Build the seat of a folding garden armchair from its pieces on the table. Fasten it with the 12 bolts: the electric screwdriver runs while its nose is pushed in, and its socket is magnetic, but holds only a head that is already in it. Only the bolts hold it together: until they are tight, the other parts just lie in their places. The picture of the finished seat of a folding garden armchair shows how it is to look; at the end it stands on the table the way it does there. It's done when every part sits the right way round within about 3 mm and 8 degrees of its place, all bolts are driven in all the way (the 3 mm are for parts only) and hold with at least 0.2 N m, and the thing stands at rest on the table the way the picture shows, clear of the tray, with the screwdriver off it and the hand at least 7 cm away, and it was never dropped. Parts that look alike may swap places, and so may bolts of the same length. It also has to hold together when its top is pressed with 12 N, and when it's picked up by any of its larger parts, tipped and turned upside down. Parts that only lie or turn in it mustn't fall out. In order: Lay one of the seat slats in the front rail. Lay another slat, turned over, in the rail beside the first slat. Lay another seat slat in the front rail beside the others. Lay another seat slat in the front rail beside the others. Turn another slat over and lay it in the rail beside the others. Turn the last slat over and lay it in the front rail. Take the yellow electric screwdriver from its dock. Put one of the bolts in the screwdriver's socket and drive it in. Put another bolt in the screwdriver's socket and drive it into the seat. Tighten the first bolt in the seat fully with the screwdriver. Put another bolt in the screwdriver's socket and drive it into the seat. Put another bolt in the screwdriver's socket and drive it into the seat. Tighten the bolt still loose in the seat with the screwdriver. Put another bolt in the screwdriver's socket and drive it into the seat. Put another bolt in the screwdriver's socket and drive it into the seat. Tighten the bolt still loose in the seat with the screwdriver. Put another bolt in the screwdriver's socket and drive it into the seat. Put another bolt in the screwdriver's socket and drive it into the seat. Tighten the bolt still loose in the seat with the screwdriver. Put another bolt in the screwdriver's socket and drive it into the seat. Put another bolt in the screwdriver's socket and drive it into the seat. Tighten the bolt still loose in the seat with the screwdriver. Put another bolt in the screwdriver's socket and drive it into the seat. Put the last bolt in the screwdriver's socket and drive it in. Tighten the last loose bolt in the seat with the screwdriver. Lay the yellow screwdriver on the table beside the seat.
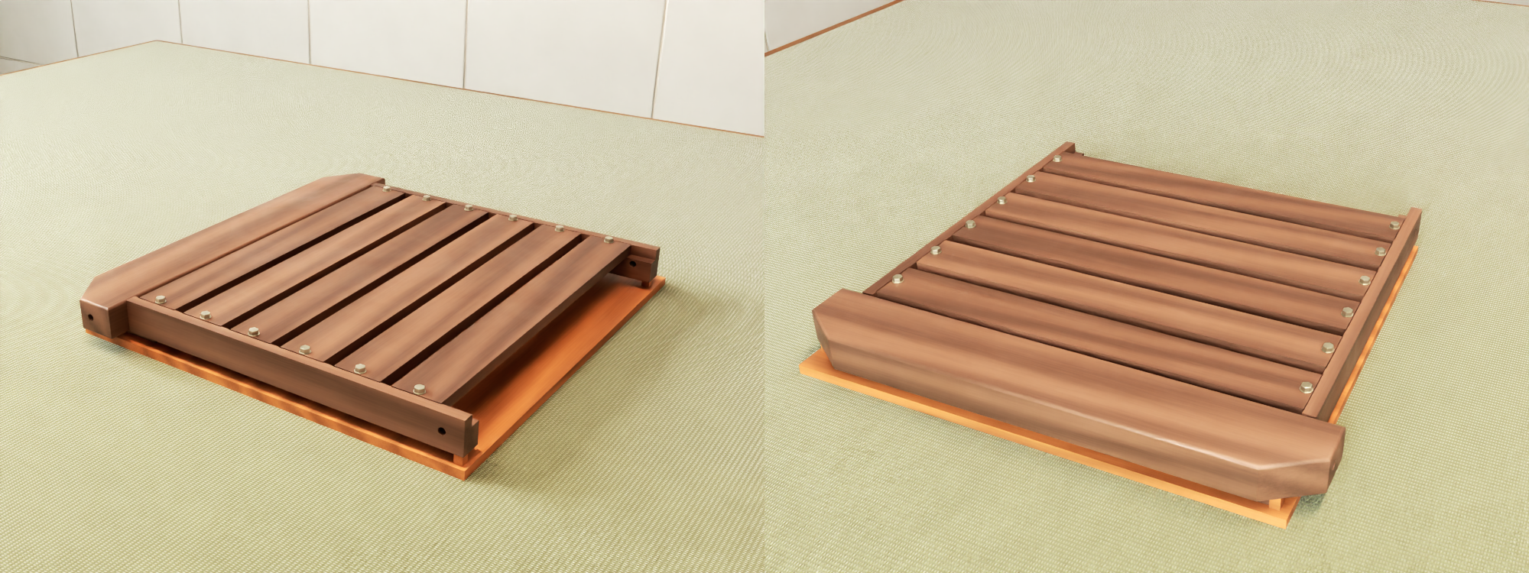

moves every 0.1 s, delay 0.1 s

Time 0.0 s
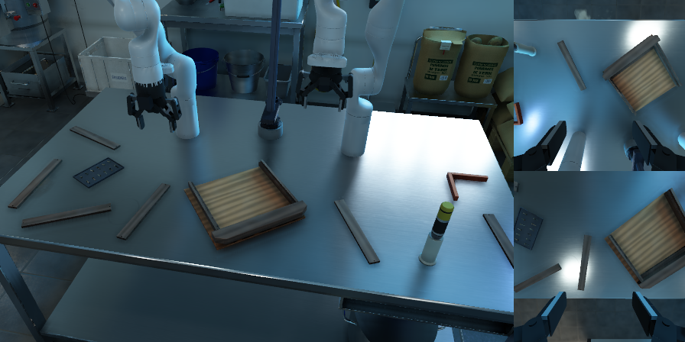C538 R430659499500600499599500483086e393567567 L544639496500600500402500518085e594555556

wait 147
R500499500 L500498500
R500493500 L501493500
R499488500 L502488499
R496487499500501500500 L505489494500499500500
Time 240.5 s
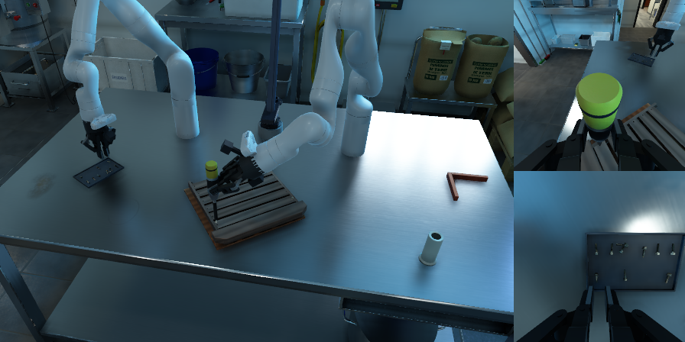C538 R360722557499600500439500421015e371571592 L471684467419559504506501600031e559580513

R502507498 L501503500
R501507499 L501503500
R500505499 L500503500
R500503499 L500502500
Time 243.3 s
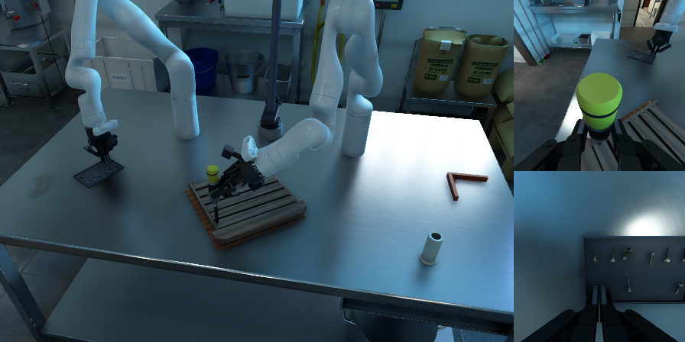C538 R361726556500600500438500421002e369574588 L471687467419559504506500600031e558582512

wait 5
R500501500
R500499500 L500500499
R500496500 L500501499
R499493500 L501502500
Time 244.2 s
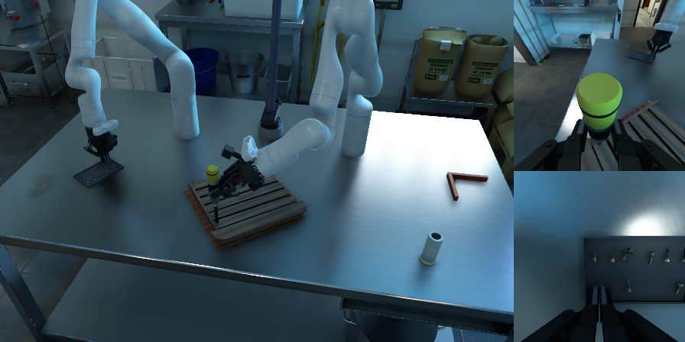C538 R361726556500600501438500421002e369574588 L471687467419559504506500600031e558582512

R499489500 L501502501
R499485501 L500501501
R500477499500499499500 L500501501
R501470498500499496500 L500502502
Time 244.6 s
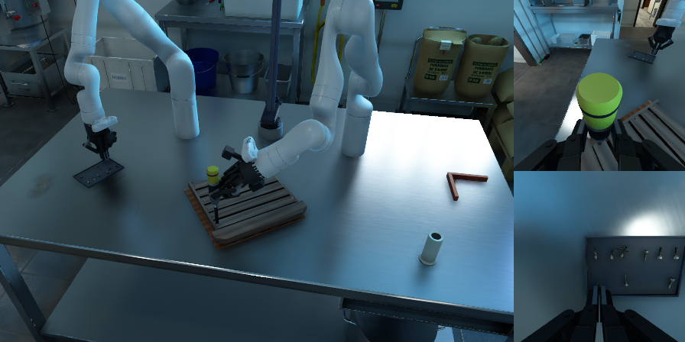C538 R361721556499600501438500421002e373570593 L471688467419559504506501600031e558582511

R507465490498497492500 L500501501
R515465481497496487500
R522472472496494483500 L500501502
R526483468496494481500 L499501503
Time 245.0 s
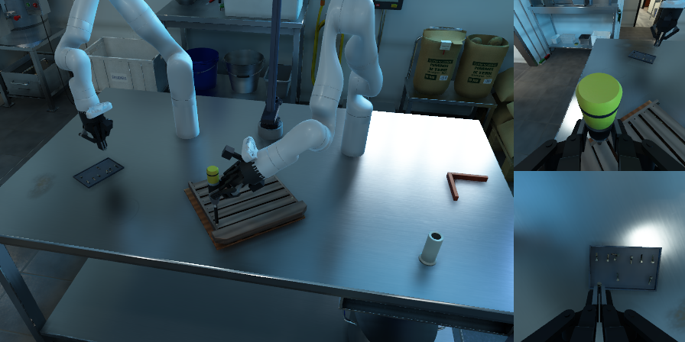C538 R365706550512599498442505418002e373569603 L471688467419558504505501600031e558582512

R528492467495494481500
R529496467495494481500
R528498468494494481500
R528498469494494482500 L500500500
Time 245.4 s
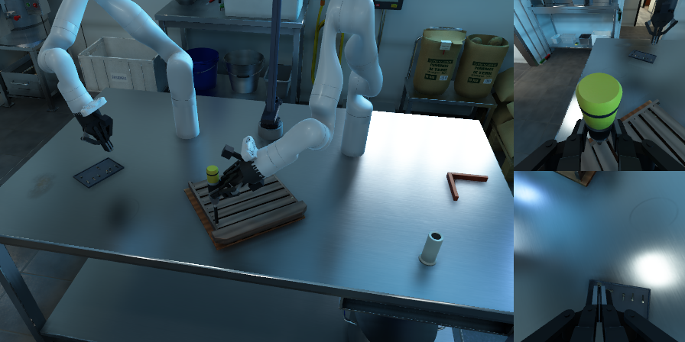C538 R377702537538592493452513413002e359580602 L471688468419559503505502600031e558582512

R528497469493494482500e463539492 L501501500
R528497467493495482500 L502502499
R526497468493495482500 L502504500
R527497469493495482500 L502507501
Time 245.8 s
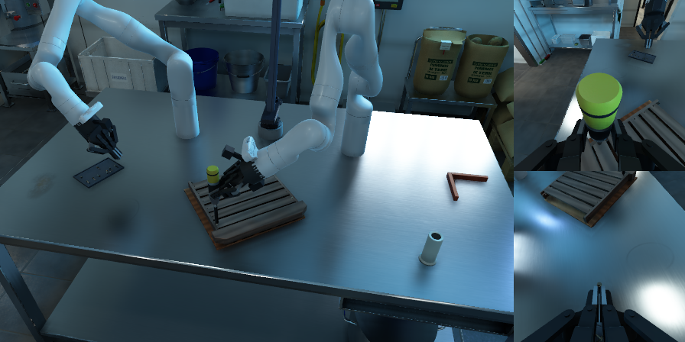C538 R388700524560579489463515408002e345596597 L471688468419558504506501600031e559582511

R527498471492496482500 L502508502
R527498470492496483500
R526497470492497483500
R527496470491497483500 L501506500
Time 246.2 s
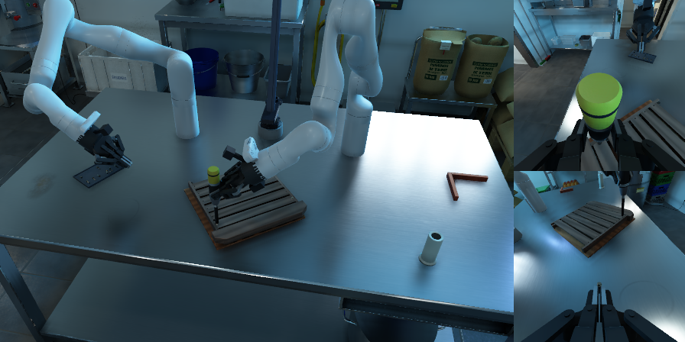C538 R399699511578560486473513405002e335615590 L472688468418558503506502600031e559582511

R528497471491497483500
R530497471491497483500
R533499471491498483500
R537501472491499483500
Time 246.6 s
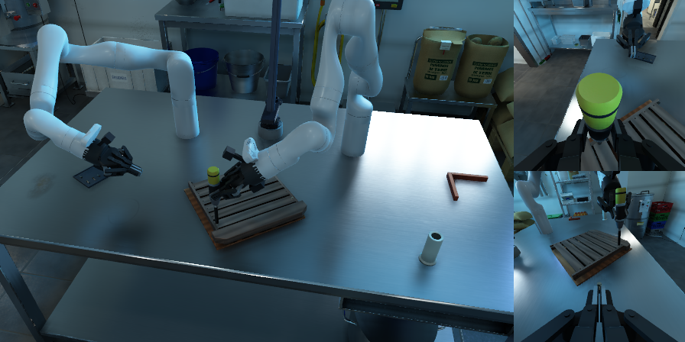C538 R412697499591537484480506402002e329637581 L472689468419558504506502600031e559583511

R538501477492499485500
R535501484494500489500
R529501490496500494500
R523502495 L501506501
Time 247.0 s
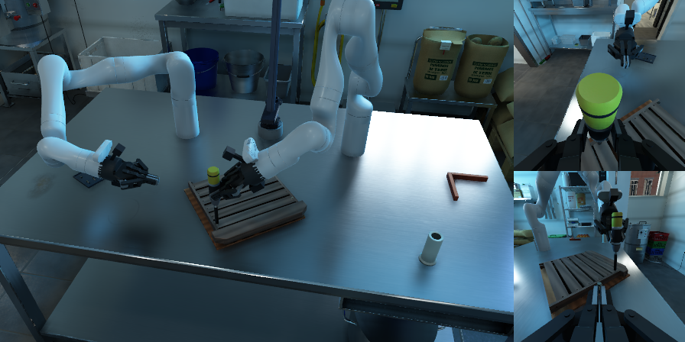C538 R427698490597518483482500402002e329654573 L472689468419558504506502600031e559583511

R515501497
R508501498500501500500 L501506500
R504501500
hold
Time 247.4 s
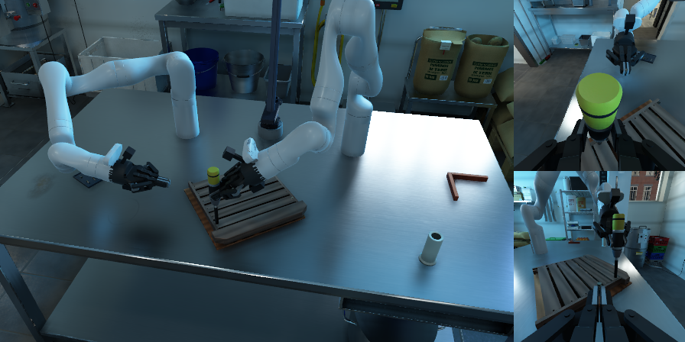C538 R433698489597516482482499402002e330655571 L472689467419558504506501600031e559583511

R500500500 L502506501
L502506501
hold
hold
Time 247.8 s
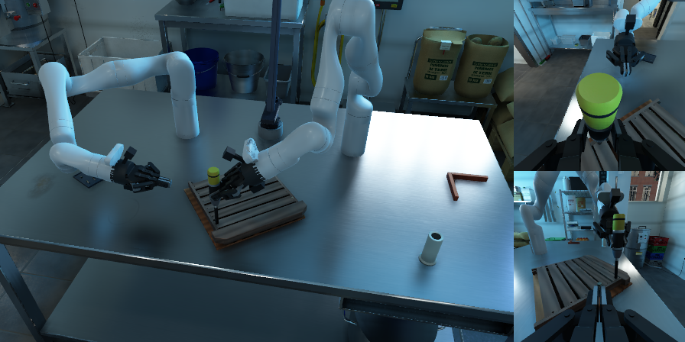C538 R433698489597516482482499402002e330655571 L472689468418558504506502600031e559583511

hold
L501505501
hold
hold
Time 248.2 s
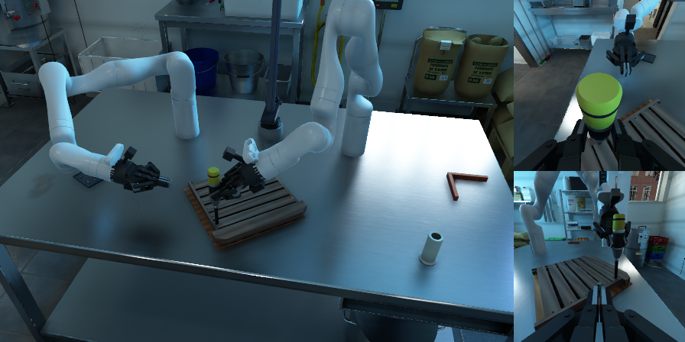C538 R433698489597516482482499402002e330655571 L472689468418558504506502600031e559583511

L501503501
L501501501
L500500500
L500500500
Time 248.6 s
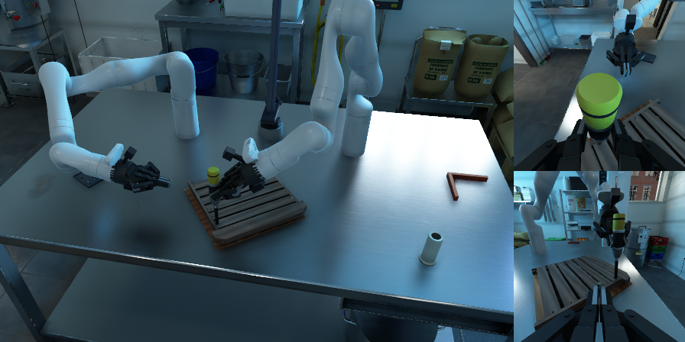C538 R433698489597517482482499402002e330655571 L472689468419558504506502600031e559582511

L500500501
L500500501
hold
hold
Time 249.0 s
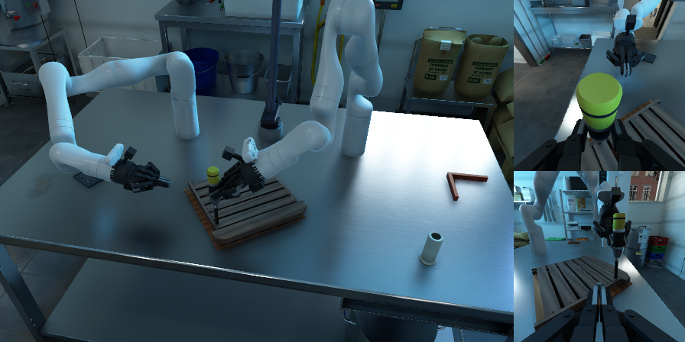C538 R433698489597517482482499402002e330655571 L471689468419558504505501600031e559582511

hold
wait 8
L501502501
L502505501
L503508502
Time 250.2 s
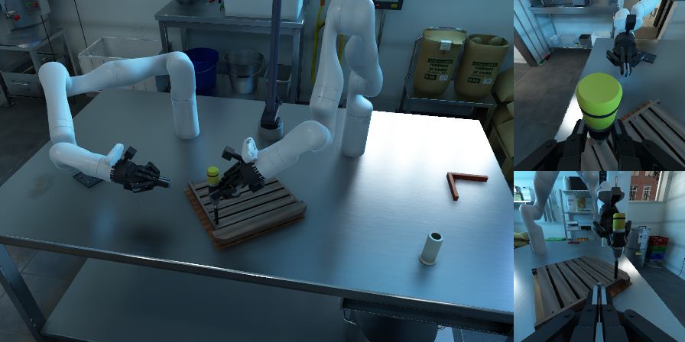C538 R433698489597517482482499402002e330655571 L471689468419558504506502600031e559582511

L503510502
L502509501
hold
L502508501
